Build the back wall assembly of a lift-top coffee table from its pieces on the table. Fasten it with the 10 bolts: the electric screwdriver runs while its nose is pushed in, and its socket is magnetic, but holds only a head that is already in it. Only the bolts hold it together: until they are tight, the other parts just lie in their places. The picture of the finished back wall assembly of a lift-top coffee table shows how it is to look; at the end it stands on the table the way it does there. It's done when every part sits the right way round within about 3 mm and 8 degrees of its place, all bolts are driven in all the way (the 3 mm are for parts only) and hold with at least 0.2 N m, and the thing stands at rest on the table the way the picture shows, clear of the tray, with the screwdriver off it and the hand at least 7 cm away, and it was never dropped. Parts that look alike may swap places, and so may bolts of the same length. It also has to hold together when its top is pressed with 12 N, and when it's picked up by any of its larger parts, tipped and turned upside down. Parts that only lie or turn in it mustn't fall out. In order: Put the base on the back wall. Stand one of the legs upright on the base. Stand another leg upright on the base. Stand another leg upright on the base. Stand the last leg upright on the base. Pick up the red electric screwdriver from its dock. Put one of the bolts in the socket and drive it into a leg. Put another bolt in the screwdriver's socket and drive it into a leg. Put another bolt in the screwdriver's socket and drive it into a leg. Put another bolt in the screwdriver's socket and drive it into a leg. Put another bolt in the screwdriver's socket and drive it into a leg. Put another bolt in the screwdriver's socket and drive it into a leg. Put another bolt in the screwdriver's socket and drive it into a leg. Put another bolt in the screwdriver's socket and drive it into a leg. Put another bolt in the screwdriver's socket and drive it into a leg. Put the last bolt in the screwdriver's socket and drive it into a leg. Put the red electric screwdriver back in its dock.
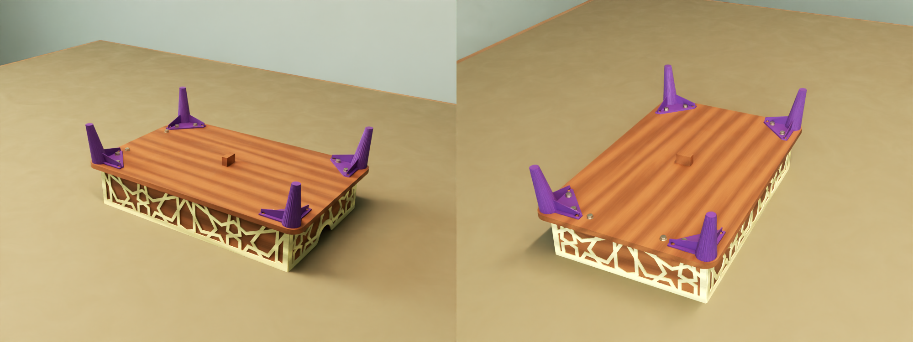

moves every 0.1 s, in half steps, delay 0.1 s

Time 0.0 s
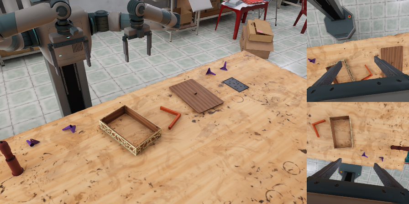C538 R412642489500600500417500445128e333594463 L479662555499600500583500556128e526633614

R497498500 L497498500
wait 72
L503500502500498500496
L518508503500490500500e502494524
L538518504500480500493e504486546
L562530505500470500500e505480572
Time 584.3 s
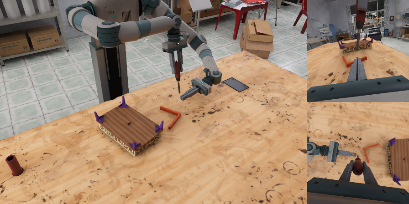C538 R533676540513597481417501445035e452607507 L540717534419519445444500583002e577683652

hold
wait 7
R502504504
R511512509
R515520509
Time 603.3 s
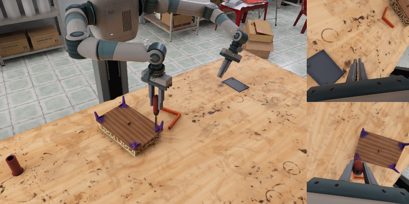C538 R503680469500600501419499559035e421614492 L607714589462589474409459493006e595638682

L574494568532462479500
L577494567530462478500
L577498567527462478500
L579498568526460477500
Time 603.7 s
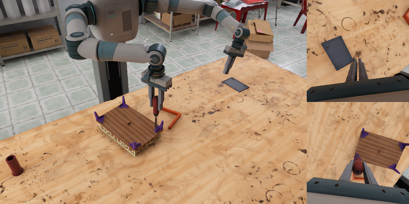C538 R503680469500600501419499559035e421614492 L619713599476596483409472469006e595634685

L572508564524460476500
L564524557524462476500
L548538542520466478500
L530544526518472481500
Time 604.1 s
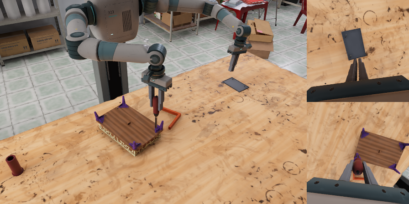C538 R503680469500600501419499559035e421614492 L630715608490599493415488448006e595633687

L515536514511480486500
hold
hold
hold
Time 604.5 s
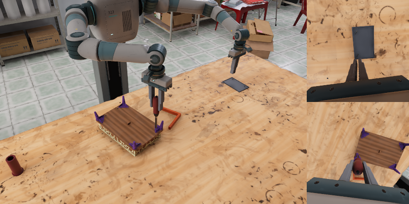C538 R503680469500600501419499559035e421614492 L635721612499600500422499437006e595635685

hold
L497498500
hold
hold
hold
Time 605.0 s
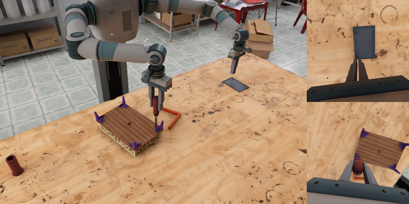C538 R503680469500600501419499559035e421614492 L635721612500600500422499437006e595635686

hold
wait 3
R497500500
R497502500
R498506499
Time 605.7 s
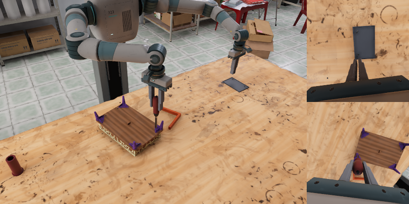C538 R503680469500600501419499559035e421614492 L635721612499600500422499437006e595635685

R498508499
R498506499
R497506500
R497504500
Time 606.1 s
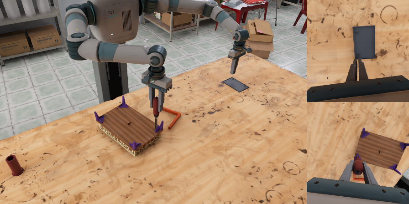C538 R504682469500600501419499559035e421615492 L635721612499600500422499437006e595635685

R496504502
R497504500
R497504500
R497504500
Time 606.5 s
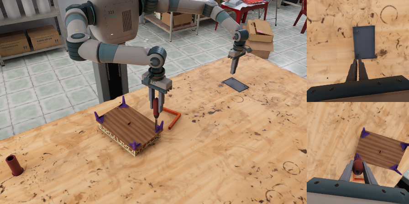C538 R504683469500600501419499559035e421616492 L635721612499600500422499437006e595635685

R497504500
R497504500
R497504500
R497496500
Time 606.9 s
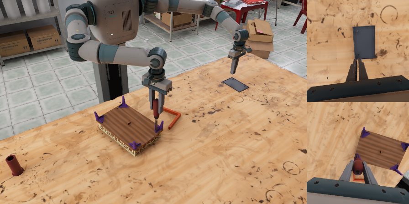C538 R504684469500600501419499559035e421616492 L635721612499600500422499437006e595635685

hold
hold
hold
hold
hold
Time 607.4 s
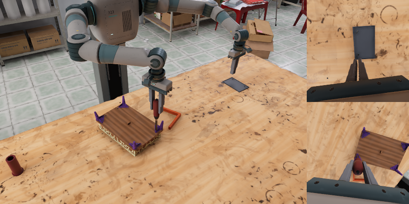C538 R504684469500600502419499559035e422616492 L635721612499600500422499437006e595635685

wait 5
R496498499
R496500499
R496502499
R496504499
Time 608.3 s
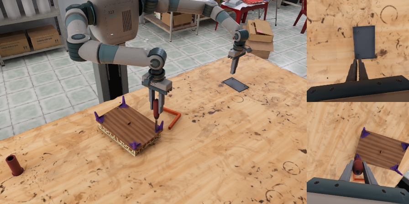C538 R504684468500600502419499559035e421616492 L635721612499600500422499437006e595635685

hold
R497506500
hold
R497508500
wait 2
R496506499
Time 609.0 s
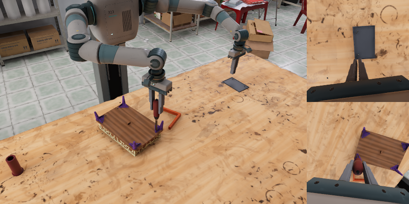C538 R504685468500600502419499559035e422617492 L635721612499600500422499437006e595635685

hold
hold
hold
R494506501497500500500
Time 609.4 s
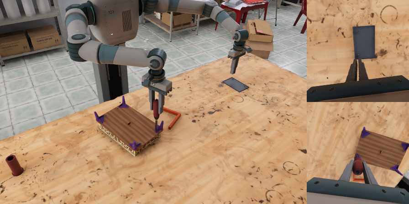C538 R504685468501600502419499559035e422617492 L635721612499600500422499437006e595635685

hold
hold
R496506499
hold
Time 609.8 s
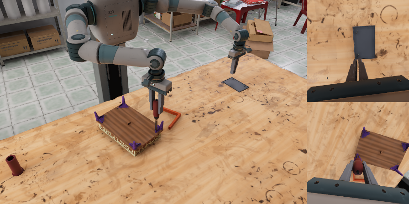C538 R504685469501600502419500559035e421617492 L635721612499600500422499437006e595635685

hold
hold
hold
hold
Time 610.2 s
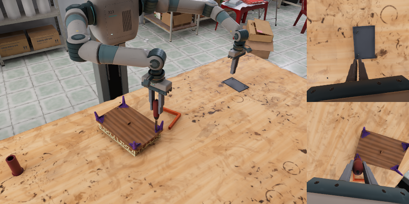C538 R504685469501600502419499559035e421617492 L635721612500600500422499437006e595635685

hold
hold
hold
hold
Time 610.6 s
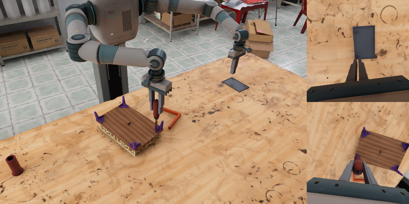C538 R504685469501600502419500559035e421617492 L635721612500600500422499437006e595635685

hold
R496506499
R496508499
hold
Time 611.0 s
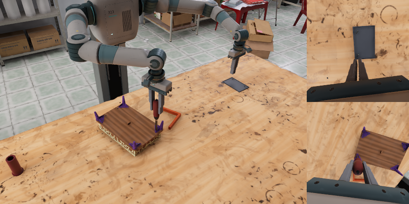C538 R504685469501600502419500559035e421617492 L635721612500600500422499437006e595635685

hold
hold
hold
hold
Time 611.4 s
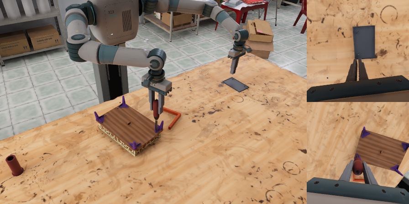C538 R504685469501600502419500559035e421617492 L635721612500600500422499437006e595635685

R496508499
hold
L498502499500498500503
L499514494
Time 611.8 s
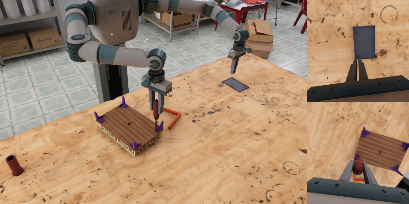C538 R504685469501600502419500559035e421617492 L635721612500600500422499437006e595635685

L500524490500494500500
R497508498 L501532488500494500500
L501534488500492500503
L499534489
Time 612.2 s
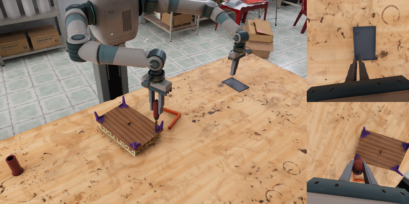C538 R504685469501600502419500559035e421617492 L635724611499600500424499435009e595636684

L500528490500494497500
L498518493
hold
R496508499
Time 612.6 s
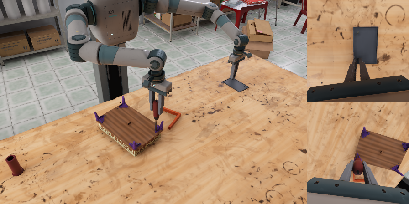C538 R504686469500600502419499559035e421617492 L635729609500600500426499433012e595639681

L497498500500500500500
hold
hold
L498498499
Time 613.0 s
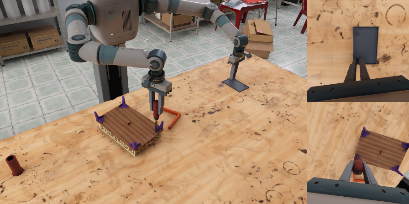C538 R504686469501600502419499559035e421617492 L635730609500600500426500433012e595639681

L498500499
R496508499 L498502499
L499504502
L499504502
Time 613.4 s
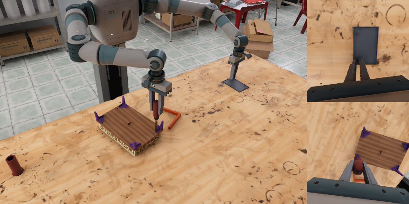C538 R504686469501600502419499559035e421618492 L635730609500600500426500433012e595639681

hold
hold
R496508499
hold
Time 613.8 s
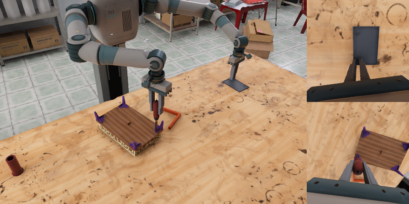C538 R504686469501600502419500559035e421618492 L635731609500600500426500433012e595639681

hold
hold
hold
L497498498
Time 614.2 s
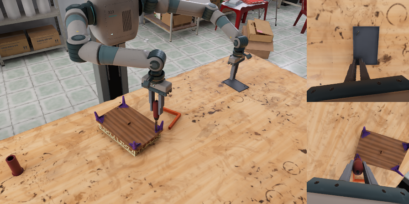C538 R504686469501600502419500559035e421618492 L635731609500600500426500433012e595639681

L492498494
L487498490
L485498486
L484498485
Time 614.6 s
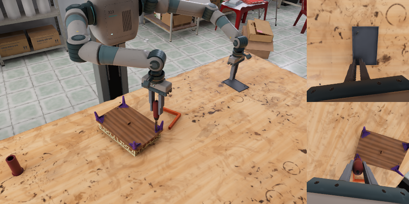C538 R504686469501600502419500559035e421618492 L635731608500600500426500433012e595639681

R498508499 L484498488
L483498487
L481496488
R496508499 L481496488500500500503
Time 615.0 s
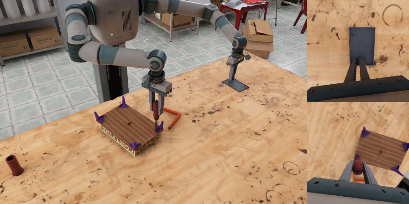C538 R504686469500600502419499559035e422618492 L632731606500600500426500433012e595640680

R496508499 L483496487
L486494489
L489488491500500500495
L491478498
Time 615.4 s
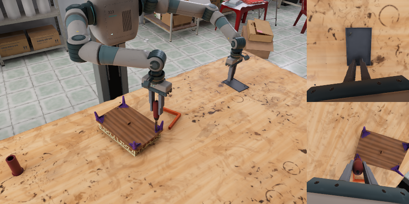C538 R504686469501600502419499559035e421618492 L630731604500600500426500433015e595640679

L492466507
L490456513
L485448519
L487454517
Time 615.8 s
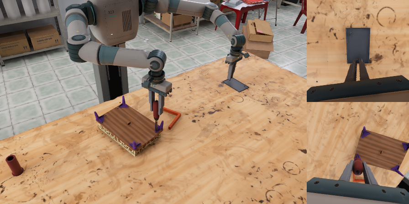C538 R504686469501600502419499559035e421618492 L629726605500600500426500433010e595638681

L487468513
L494482508500500500503
L496492502500500500503
L497496500500500500496
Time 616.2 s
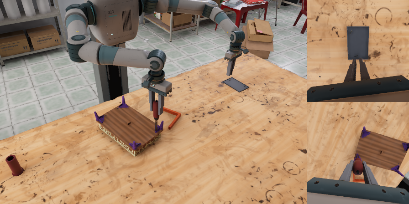C538 R504686469501600502419500559035e421618492 L628721607500600500426500433013e595636684

hold
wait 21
R497502500
R496498502494500501500
R496498515484500501500
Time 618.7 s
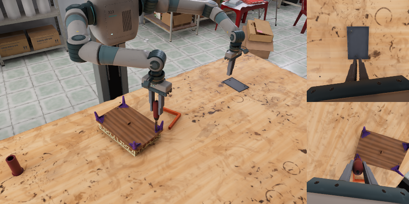C538 R504686469501600502419500559035e421618492 L628721607500600500426500433008e595636684

R496502528472500501500
R495506539460500499500
R494508544456500498500
R496512545456500498500
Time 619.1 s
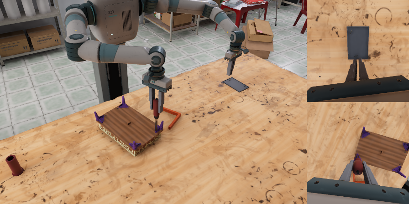C538 R504686472500600491419506559035e419616492 L628721607500600500426500433008e595636685

R497516543456500498500
R497516543456500498500
R497514543458500498500
R497504533471500498500
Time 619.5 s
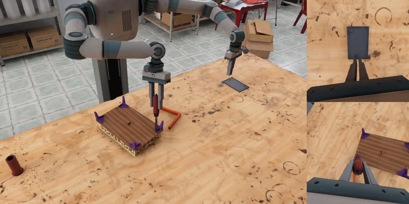C538 R503687479501594467419520556035e419614492 L628721607500600500426500433008e595636684

R498492522
R497478513
R497466510
R495468509
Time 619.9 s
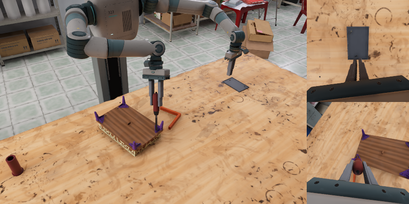C538 R503688482501590456420527553035e421613492 L628721607500600500426500433008e595636684

hold
hold
R497496500
hold
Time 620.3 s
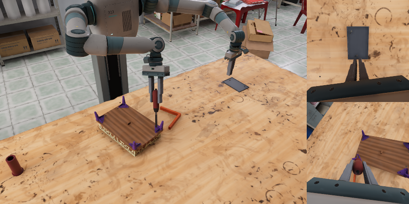C538 R503684484501590456420527553035e420611492 L628721607500600500426500433008e595636685

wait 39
R497482500 L499496502500504500500
R499458502 L500496500500512500500
R503434512500496500500 L502496501500522500500
R511418531502490504500 L503496502500534500500
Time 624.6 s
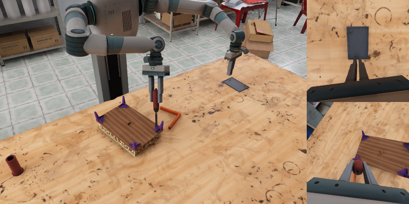C538 R503683483501590456420527553035e420610492 L628721607500600500425500434008e595636685

R519420550504480508500 L503496502500542500500
R525432565506468512500 L504496501500548500500
R529452573507460513500 L506496502500550500500
R530466579509454515500 L506496502500552500500
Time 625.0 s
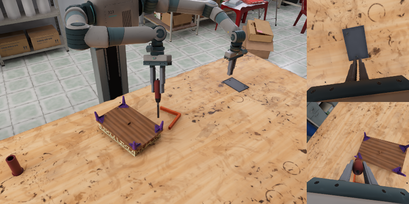C538 R506672489502590457415524547035e423603494 L629721607500600500414499450008e595636684

R532476580509452515500 L506494502500552500500
R532480583509450515500 L505494504500552500500
R533482581509450515500 L505494504500552500500
R533482581507450513500 L505494504501552498500
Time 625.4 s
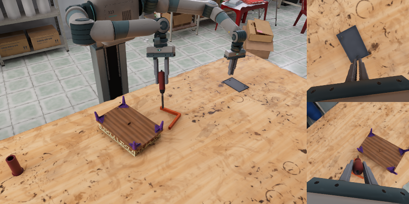C538 R511667501505593463404515525035e428600496 L630721607499600500403499475008e595636684

R533482581507450513500 L503494502501552498500
R533480581506450512500 L503494502500552500500
R533480581507450511500 L503496502500552500500
R533480581507450511500 L503496502500552500500
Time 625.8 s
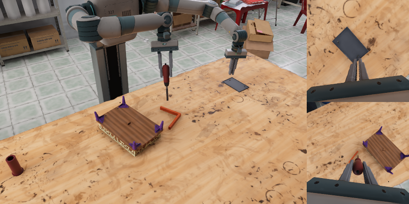C538 R517665513507594468400507500035e434598499 L631720608500600500400500502008e595635684

R532482583508450509500 L504496501498552499500e503494492
R532486583507450508500 L504494501498552499500
R528500578507450508500 L505494504500552500500
R526516571505450506500 L505496504500552500500
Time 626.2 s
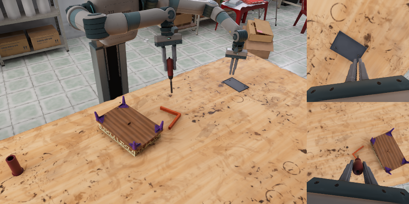C538 R522663525510596474403502474035e440597502 L632720608500600500404500529008e595635684

R520534556505454506500 L505498504500552500500
R512542537504462505500 L503500502500552500500
R505536519503472502500 L502500501500550500500
R501522508 L500502500500550500500
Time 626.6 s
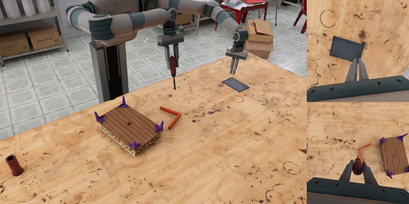C538 R526667535512597479413500451035e445600504 L633720608500600500416500554008e595634683

L500502500500546500500
R496502502500496500500 L499502502500538500500
L499500502500528500500
hold
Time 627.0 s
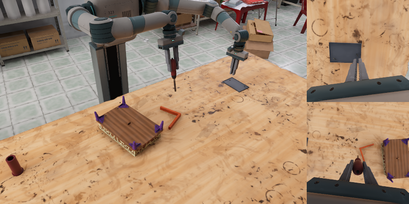C538 R526670535513597481417500445035e445602504 L634721608499600500432500573008e595635683

R497496500
hold
hold
hold
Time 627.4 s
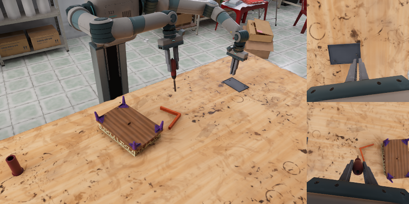C538 R526670535513597481417500444035e445602504 L634721608499600500437500578008e595635683

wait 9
L497498500
L495508496498498499500
L492518494498494499503
L490528490500492500500
L490532490501490498500
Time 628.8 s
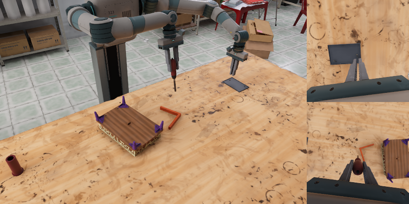C538 R526670535513597481417500444035e445602504 L634722608500600500436500577010e595635683

L490534490501490498500
L489532491501490498500
L491522493
L492512497500496500504
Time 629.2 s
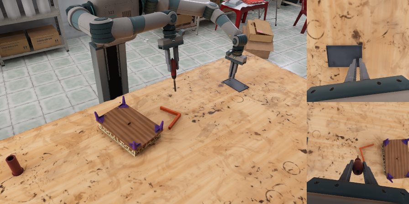C538 R526670535513597481417500445035e445602504 L632728606500600500432500574011e595638681

hold
hold
L497498500498500499497
hold
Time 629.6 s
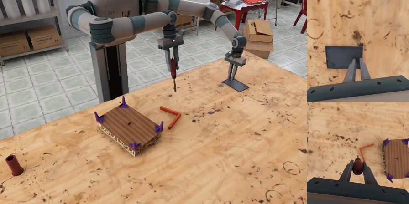C538 R526670535513597481417500444035e445602504 L632730606500600500431500572015e595638680

hold
L497496500500500500500
hold
hold
hold
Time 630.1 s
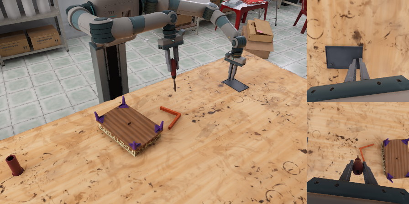C538 R526670535513597481417500445035e445602504 L632730606500600500431500572012e595638680

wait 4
L499500502
L499502502
L498504503
L496504502
hold
